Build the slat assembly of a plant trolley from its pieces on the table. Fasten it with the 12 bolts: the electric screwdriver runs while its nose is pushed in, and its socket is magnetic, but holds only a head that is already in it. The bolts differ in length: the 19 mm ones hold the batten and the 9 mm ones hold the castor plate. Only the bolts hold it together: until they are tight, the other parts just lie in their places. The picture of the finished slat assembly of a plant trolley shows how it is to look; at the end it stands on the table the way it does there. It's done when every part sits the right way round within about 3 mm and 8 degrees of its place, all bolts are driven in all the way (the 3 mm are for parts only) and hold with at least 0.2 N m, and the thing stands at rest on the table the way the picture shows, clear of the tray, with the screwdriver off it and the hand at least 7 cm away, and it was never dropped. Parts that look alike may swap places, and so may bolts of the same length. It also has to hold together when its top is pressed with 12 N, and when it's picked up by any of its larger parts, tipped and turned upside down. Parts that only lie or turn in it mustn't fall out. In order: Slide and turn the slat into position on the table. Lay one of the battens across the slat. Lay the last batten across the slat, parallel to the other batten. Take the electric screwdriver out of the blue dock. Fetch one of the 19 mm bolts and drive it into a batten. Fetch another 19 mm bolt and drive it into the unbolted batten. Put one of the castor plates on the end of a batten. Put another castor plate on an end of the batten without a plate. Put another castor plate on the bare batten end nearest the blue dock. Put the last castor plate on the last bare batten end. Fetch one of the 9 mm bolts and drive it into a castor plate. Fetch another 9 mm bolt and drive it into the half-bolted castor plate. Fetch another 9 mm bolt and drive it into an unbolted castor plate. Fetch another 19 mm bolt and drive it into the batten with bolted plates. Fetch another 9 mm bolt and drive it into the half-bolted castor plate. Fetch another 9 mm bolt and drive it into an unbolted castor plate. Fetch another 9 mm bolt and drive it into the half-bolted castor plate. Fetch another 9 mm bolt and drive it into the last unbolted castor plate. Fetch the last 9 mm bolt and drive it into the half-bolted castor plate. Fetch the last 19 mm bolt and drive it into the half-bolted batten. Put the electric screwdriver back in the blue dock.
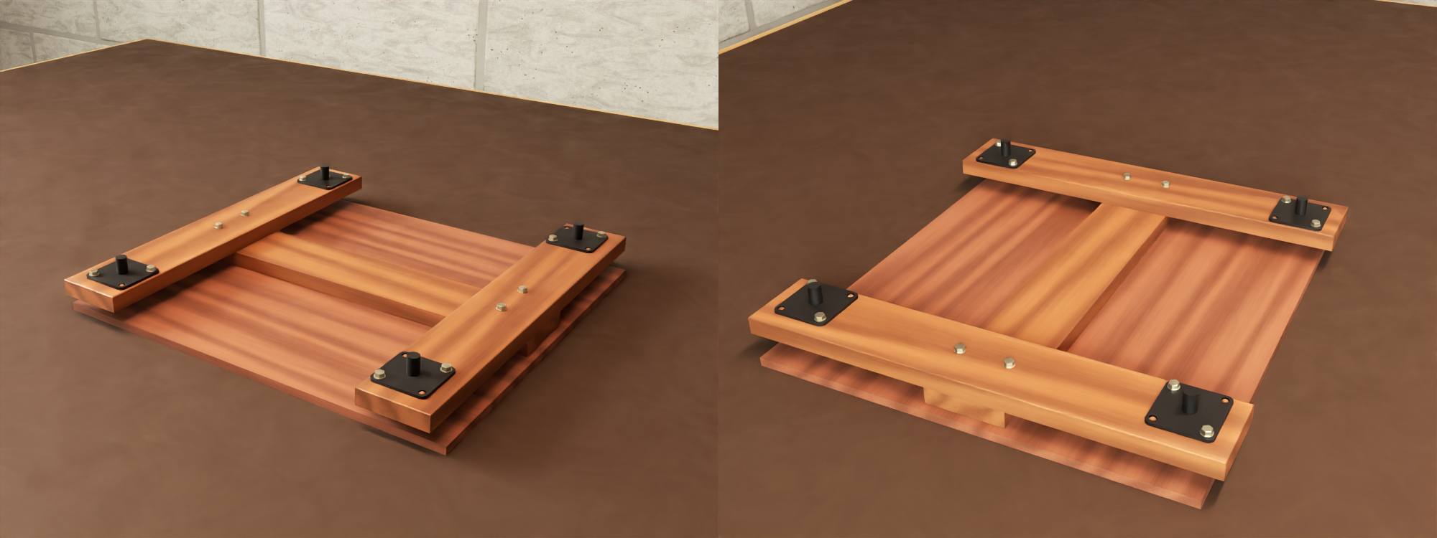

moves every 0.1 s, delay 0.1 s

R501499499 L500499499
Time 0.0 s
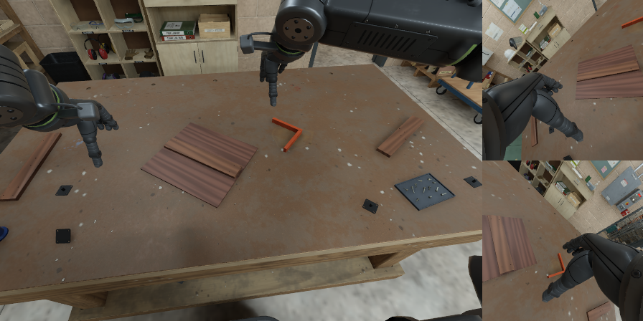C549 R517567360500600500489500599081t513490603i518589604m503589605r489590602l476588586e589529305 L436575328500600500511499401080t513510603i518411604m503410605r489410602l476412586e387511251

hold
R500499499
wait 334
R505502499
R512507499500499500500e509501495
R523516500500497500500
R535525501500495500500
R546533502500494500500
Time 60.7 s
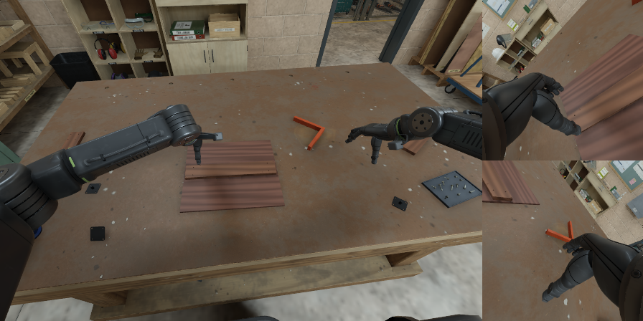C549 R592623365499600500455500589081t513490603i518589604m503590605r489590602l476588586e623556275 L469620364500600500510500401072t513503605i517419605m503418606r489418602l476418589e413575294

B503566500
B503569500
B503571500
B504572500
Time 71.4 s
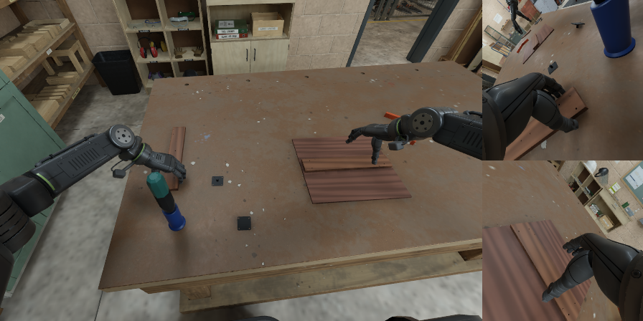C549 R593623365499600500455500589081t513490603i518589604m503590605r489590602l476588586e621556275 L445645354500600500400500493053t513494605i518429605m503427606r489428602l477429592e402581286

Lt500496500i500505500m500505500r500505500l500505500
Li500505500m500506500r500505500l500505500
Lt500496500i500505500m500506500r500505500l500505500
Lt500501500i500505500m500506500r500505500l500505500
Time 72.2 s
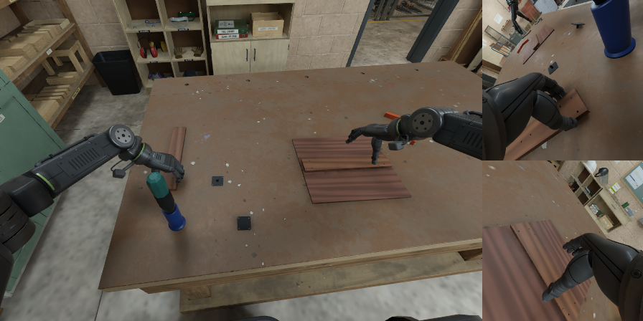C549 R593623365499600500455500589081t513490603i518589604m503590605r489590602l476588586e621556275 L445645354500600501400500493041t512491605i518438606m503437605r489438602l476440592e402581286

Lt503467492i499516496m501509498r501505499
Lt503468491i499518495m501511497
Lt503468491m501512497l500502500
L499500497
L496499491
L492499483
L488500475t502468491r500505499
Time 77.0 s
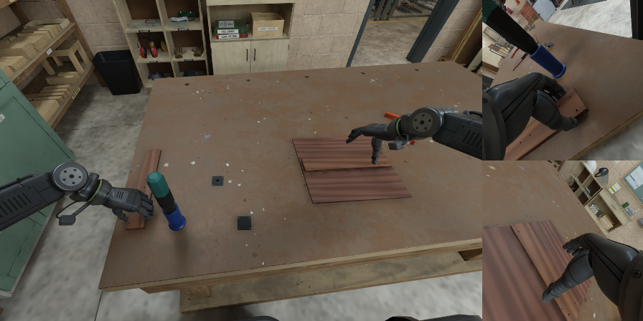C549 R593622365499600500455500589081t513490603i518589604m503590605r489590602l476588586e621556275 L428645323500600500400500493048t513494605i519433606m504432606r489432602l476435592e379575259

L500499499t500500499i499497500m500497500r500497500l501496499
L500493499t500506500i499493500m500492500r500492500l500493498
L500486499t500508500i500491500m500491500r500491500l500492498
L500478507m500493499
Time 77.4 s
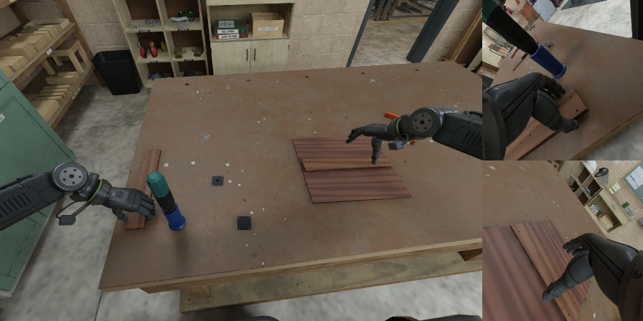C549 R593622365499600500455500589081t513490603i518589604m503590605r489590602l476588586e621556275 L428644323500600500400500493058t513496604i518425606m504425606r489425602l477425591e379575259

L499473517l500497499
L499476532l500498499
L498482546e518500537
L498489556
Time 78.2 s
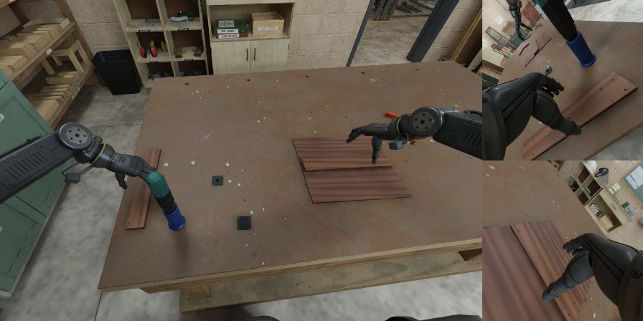C549 R593622365499600500455500589081t513490603i518589604m503590605r489590602l476588586e621556275 L427634345501600499400501493073t513503605i518418606m503418605r489418602l477420590e389574276

L497497532
L497498520
hold
hold
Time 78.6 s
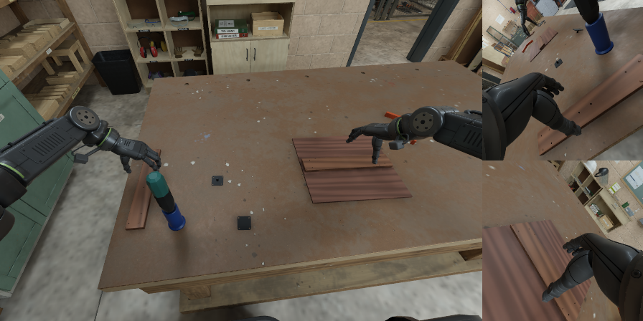C549 R593622365499600500455500589081t513490603i518589604m503590605r489590602l476588586e621556275 L426633357501600500400501493073t513503605i518418606m503418605r489418602l477420590e399575286

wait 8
L500499499
hold
hold
hold
hold
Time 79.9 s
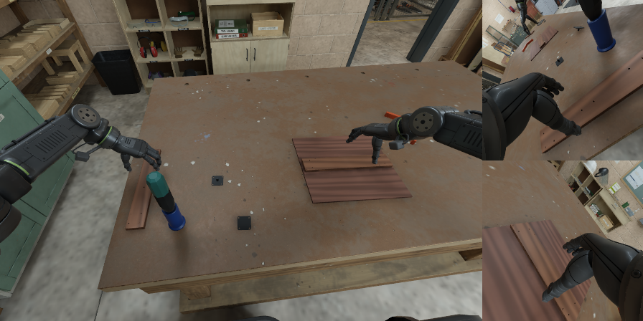C549 R593622365499600500455500589081t513490603i518589604m503590605r489590602l476588586e621556275 L426633358500600500400500493073t513503605i518418606m503418605r489418602l477420590e400575287

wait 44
Lt500502500i501497500m500498501r500512499l500501501
Lt500505499i501495499m501495500r501534490l502523502
Lt500506499i502494499m502493500r502545469l505545488
Lt500505499r502535458l505545466
Lr502517466l503526460
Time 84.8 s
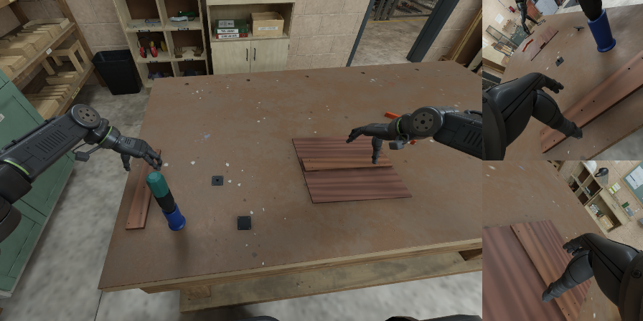C549 R593622365499600500455500589081t513490603i518589604m503590605r489590602l476588586e621556275 L426633358500600500400500493080t513508604i519413605m505413605r490458584l480453587e400575287

Lr501504484l501505472
Lm500499500r500501496l499498489
Lr500500496l500499496
hold
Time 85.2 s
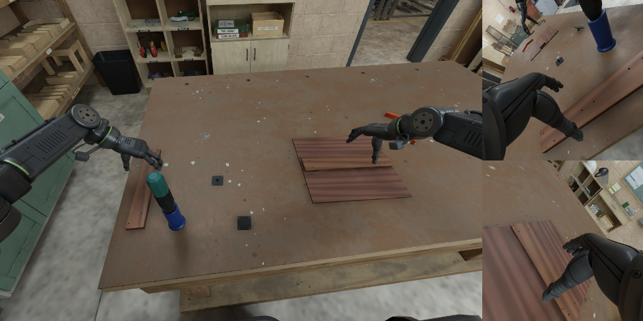C549 R593622365499600500455500589081t513490603i518589604m503590605r489590602l476588586e621556275 L426633358500600500400500493080t513510603i520411604m505411605r492467559l482467552e400575287

L500501496t500496501i500507501m500505500
L499506490
L499511485m500505500
L499515482500499500500t500497501i500499500m500501500
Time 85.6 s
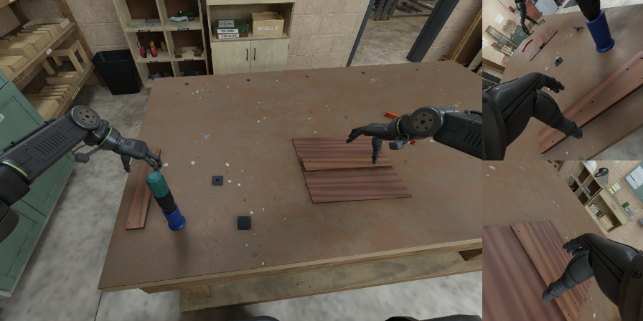C549 R593622365499600500455500589081t513490603i518589604m503590605r489590602l476588586e621556275 L426634357500600500400500493078t513507604i520418605m505415605r492467556l482467550e399575286

L499518483t500490502i500503501m500504501r500500499l500500499e492505490
L499519488t500479502i499509501m500509500r500500498l501500498
L499519493t501468499i499516501m500515499r500500497
L499518496t501470497i499515500m500514499l501499498
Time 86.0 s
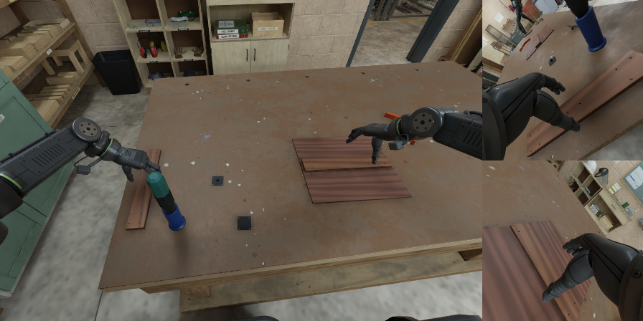C549 R593622365499600500455500589081t513490603i518589604m503590605r489590602l476588586e621556275 L426640353500600500400500492058t513493607i519423606m505421606r492467555l482467549e396577283

L499515498t500515498i501492499m500495500r500500501l500500501
Lt499526499i501487499
Lt499532498
Lt500533497l500500501
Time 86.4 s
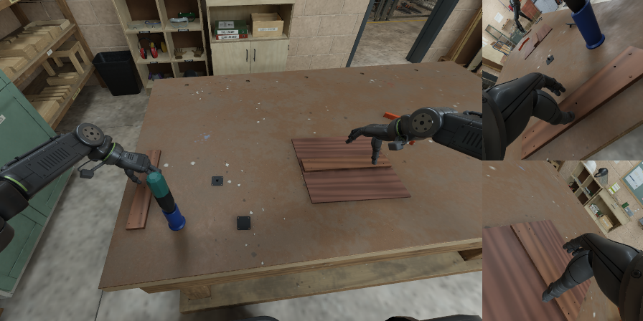C549 R593623365499600500455499589081t513490603i518589604m503590605r489590602l476588586e620556276 L426643353500600501400500492050t513484605i520421606m505421605r492467555l482467549e396579284

Lt500527496
Lt500505499m500499500
Lt500494501
Lt500491502
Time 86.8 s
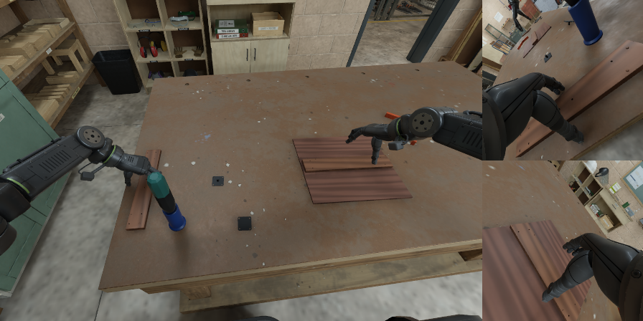C549 R593623365500600500455500589081t513490603i518589604m503590605r489590602l476588586e621556275 L426645352500600500400500492080t513511603i520418606m505419605r492467555l482467550e398580282

hold
Lt500497501
Lt500495501i500502500m500503500
Lt500494500i500504500m500505500
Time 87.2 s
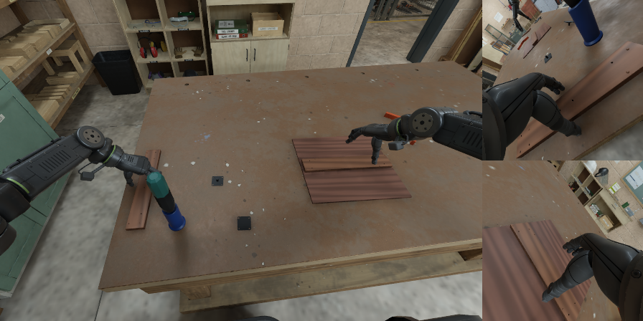C549 R593623365499600500455500589081t513490603i518589604m503590605r489590602l476588586e621556275 L426645352500600500400500492072t513504604i520418606m505418605r492467555l482467550e397580283

L500499498
Lt500497500i500504500m500505500
Lt500495500i500504500m500505500
Lt500495500m500505500
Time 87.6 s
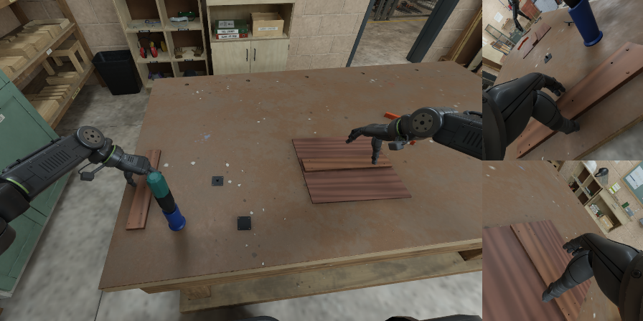C549 R593623365499600500455500589081t513490603i518589604m503590605r489590602l476588586e621556275 L426645352500600500400500492061t513498605i520423606m505424605r492467555l482467550e397580283

Li500504500m500505500
Lt500496500i500504500m500505500
Lt500496500i500504500m500505500
Lt500496500i500504500m500505500
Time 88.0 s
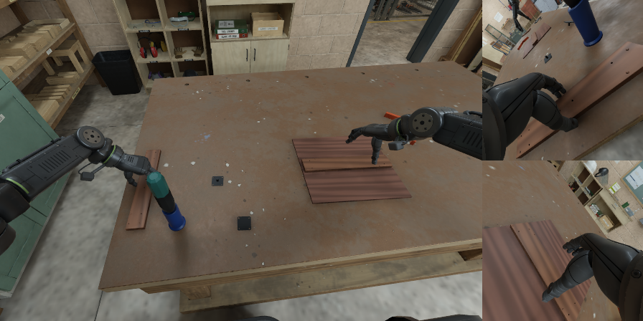C549 R593623365499600500455500589081t513490603i518589604m503590605r489590602l476588586e621556275 L426645352500600500400500492051t513493605i520428606m505430605r492467555l482467550e397580282

Lt500501500i500504500m500505500
Li500504500m500500499
Li500505500
Li500505500m500498500
Lt500493500i500503500m500504500
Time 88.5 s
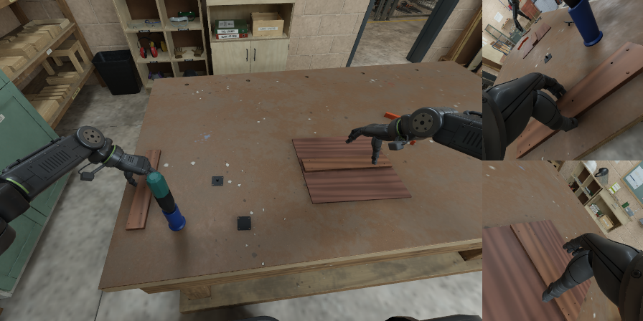C549 R593623365499600500455500589081t513490603i518589604m503590605r489590602l476588586e621556275 L426645352500600500400500492048t513493605i520432606m505432605r492467555l482467550e397580282

Lt501481498i499507499m500510499r500499498l500500498
Lt502469493i499512497m500516496r500500497
Lt502468492i499514496m499516495l501500498
Lt502467491i499516496m499519494r500500498l501500498
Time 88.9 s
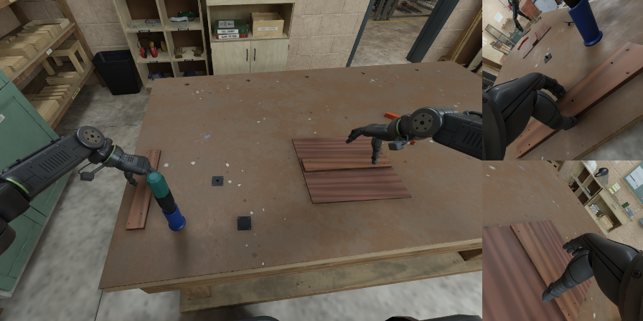C549 R593623365499600500455500589081t513490603i518589604m503590605r489590602l476588586e621556275 L426645352500600500400500492043t513490605i520436605m506433605r492466554l482467548e397580283

Lm499519495r500500498
Lr500500498l500500498
Lr500500498l500500498
Lr500500498
Li498515497r500500498l500500498
Lr500499498
Ll500499499
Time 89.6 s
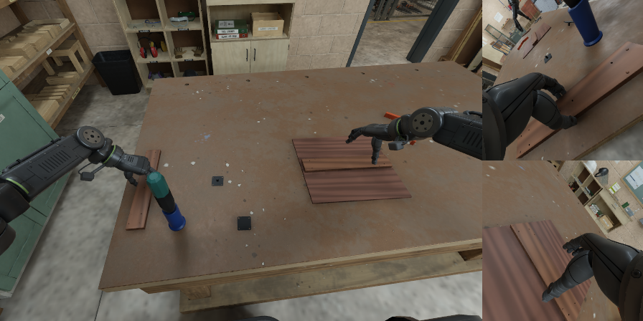C549 R593623365499600500455500589081t513490603i518589604m503590605r489590602l476588586e621556275 L426645352500600500400500492042t513489605i520436605m505434605r492466549l483467544e397580282

hold
Lr499499499
Ll500499499
hold
L500493499r500499499
L500484499l500499500
L499468500
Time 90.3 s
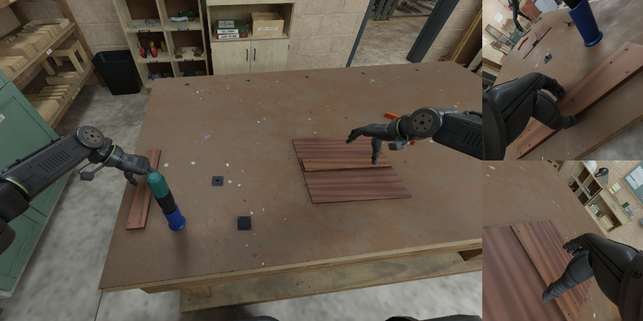C549 R593623365499600500455500589081t513490603i518589604m503590605r489590602l476588586e621556275 L426644352500600500400500492042t513489605i519436605m505433605r491465547l482465543e397579282

L498453500m500519494
L498440499e486473497
L498433498e486463498
L499429498e487455499
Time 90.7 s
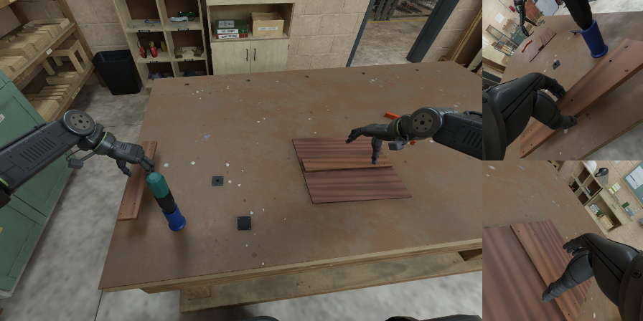C549 R593623365499600500455500589081t513490603i518589604m503590605r489590602l476588586e621556275 L425630353500600501400500492042t513489605i519436605m506433606r491464547l482465543e393574281

L499427498i499515497e490450500
L499427499e494450501
L500427500e499451503
Re499501502 L500430500e502452503
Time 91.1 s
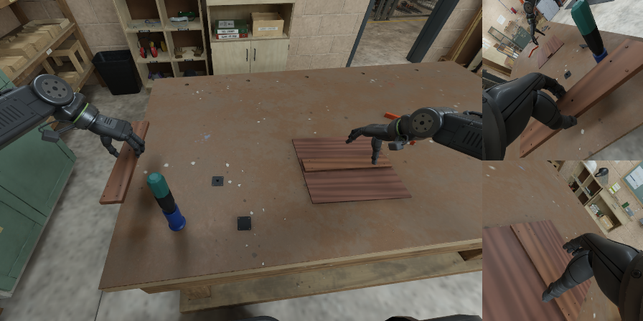C549 R593623365499600500455500589081t513490603i518589604m503590605r489590602l476588586e621556275 L425608353500600501400500492042t513489605i520436605m506433606r491464547l482465543e389560280

L500434499e504456503
L500444498
L500455498e505473501
L500470498
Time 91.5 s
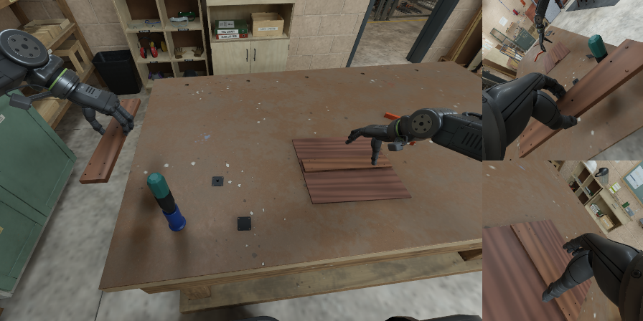C549 R593623365499600500455500589081t513490603i518589604m503590605r489590602l476588586e621556275 L425588353500600500400500492042t513489605i520436605m506433606r491464547l482465543e389546280

L499484498
hold
hold
hold
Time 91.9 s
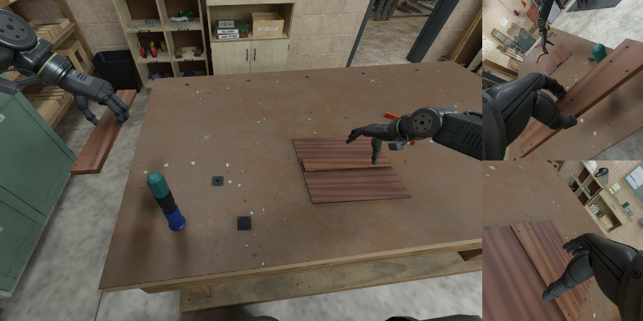C549 R593623365499600500455500589081t513490603i518589604m503590605r489590602l476588586e621556275 L425582352500600500400500492042t513489605i520436605m506433606r491464547l482465543e390541280

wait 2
B500499500
B500494500
B500487500
B500478500
B500470499
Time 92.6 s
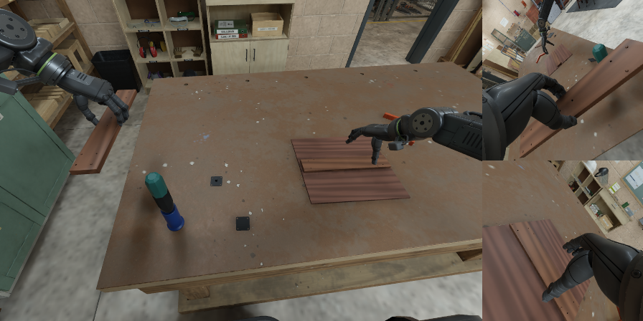C549 R594622365500600500455500589081t513490603i518589604m503590605r489590602l476588586e622556275 L426583353500600500400500492042t513489605i520436605m506433606r491464547l482465543e391541280

B500463499
B500457500
B500451500
B500445499
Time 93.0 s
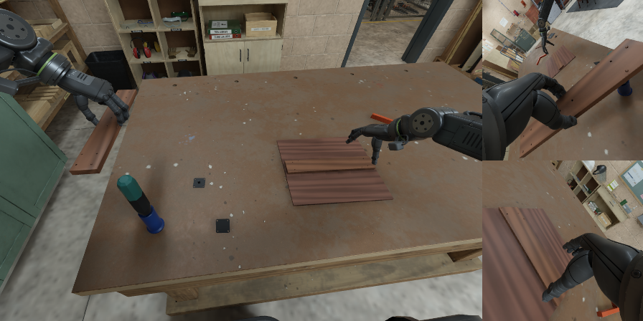C549 R593623365500600500455500589081t513490603i518589604m503590605r489590602l476588586e621556275 L425582353500600500400500492042t513489605i520436605m506433606r491464547l482465543e390541280

B500440499
B500436499
B500434499
Lm499519493 B500432499
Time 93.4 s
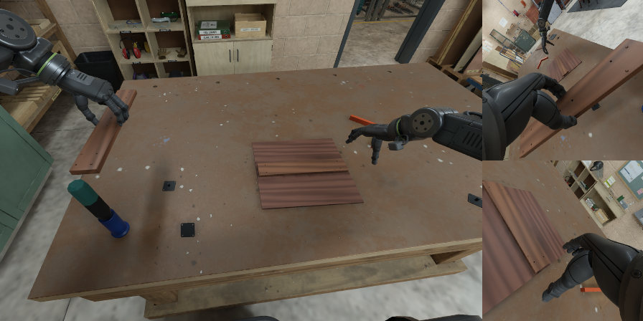C549 R593623365500600500455500589081t513490603i518589604m503590605r489590602l476588586e621556275 L425582353500600500400500492042t513489605i520436605m506433606r491464547l482465543e390541280

Lt503468491 B500431500
B500430500
Li499514497 B500431499
Lt502467491 B500434499
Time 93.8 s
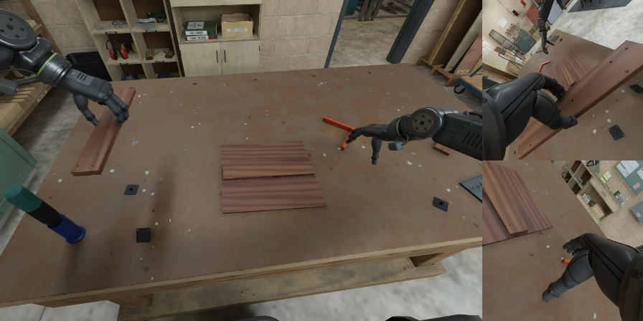C549 R593623365499600500455500589081t513490603i518589604m503590605r489590602l476588586e621556275 L425582353500600500400500492042t514490605i520437605m506434605r491464547l482465543e390541280

Lm499518494 B500437499
Lt501467491 B500440499
B500445499
B500451500
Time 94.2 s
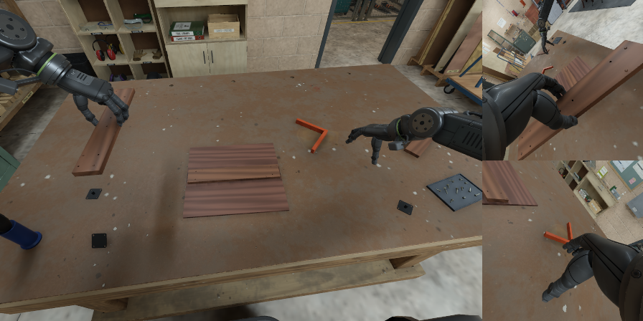C549 R593623365499600500455500589081t513490603i518589604m503590605r489590602l476588586e621556275 L425582352500600500400500492042t514490605i520436605m505434605r491464547l482465543e390541280

B500457500
B500463500
B500471499
B500479499
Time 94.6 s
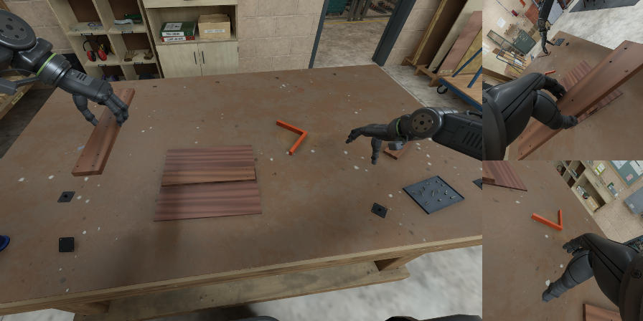C549 R593623365499600500455500589081t513490603i518589604m503590605r489590602l476588586e620556275 L425582352500600500400500492042t514490605i520436605m505434605r491464547l482465543e389541280

B499486500
Lt501467491
hold
hold
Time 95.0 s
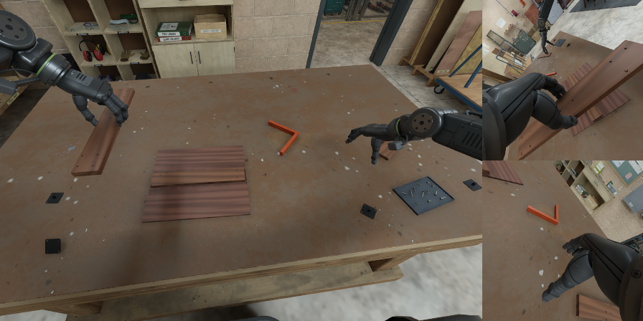C549 R593623365499600500455500589081t513490603i518589604m503590605r489590602l476588586e620556275 L425582352500600500400500492042t514490605i520436605m505434605r491464547l482465543e389541280

hold
hold
hold
Lt501467491
